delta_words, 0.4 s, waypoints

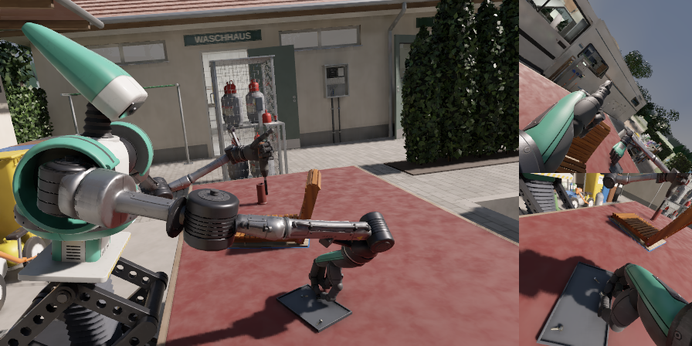R 97 476 731, -28 95 -13, -40 0 92, 0, tips 17 36 106, 18 58 108, 6 44 74, -10 40 66, -21 39 59. L -3 199 1234, 13 -5 -99, -98 16 -14, 0, tips 65 -96 79, 21 -40 74, 5 -41 76, -11 -35 72, -28 -43 75. Base. Camera 481, -2 22 97, 100 9 0

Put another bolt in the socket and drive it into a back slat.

R right 1 down 5 close 1t500500500i500500500m500500500r500500500l500500500 L up 1 tipaway 0 open 1t499500500i500500497m500500497r500499496l500500499 B500500500
